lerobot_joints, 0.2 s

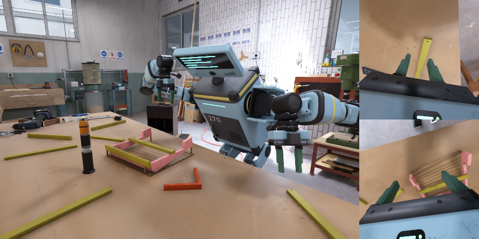R joints 137 38 -62 117 -64 116 -93, 398 -167 1010, 0 0 -100, 0 100 0, 110. L joints 137 97 -90 126 -103 96 -104, 394 520 857, 19 25 -95, -77 64 1, 44. Torso joints 267. Base. Camera 1041 773 1153, -61 -77 -22, -78 62 0
{"right_j1.pos": 137.3, "right_j2.pos": 38.1, "right_j3.pos": -62.4, "right_j4.pos": 116.6, "right_j5.pos": -63.9, "right_j6.pos": 115.7, "right_j7.pos": -93.2, "right_grip.pos": 100, "left_j1.pos": 136.8, "left_j2.pos": 97.4, "left_j3.pos": -90.2, "left_j4.pos": 125.5, "left_j5.pos": -103.1, "left_j6.pos": 96.2, "left_j7.pos": -103.8, "left_grip.pos": 40, "t1.pos": 266.7, "forward.pos": 0.0, "left.pos": 0.0, "turn_left.pos": 0.0}

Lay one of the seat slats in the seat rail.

{"right_j1.pos": 137.5, "right_j2.pos": 38.1, "right_j3.pos": -62.4, "right_j4.pos": 116.5, "right_j5.pos": -63.8, "right_j6.pos": 115.7, "right_j7.pos": -93.2, "right_grip.pos": 100, "left_j1.pos": 134.2, "left_j2.pos": 100.0, "left_j3.pos": -91.7, "left_j4.pos": 123.7, "left_j5.pos": -106.4, "left_j6.pos": 91.9, "left_j7.pos": -104.3, "left_grip.pos": 40, "t1.pos": 266.6, "forward.pos": 0.0, "left.pos": 0.0, "turn_left.pos": 0.0}
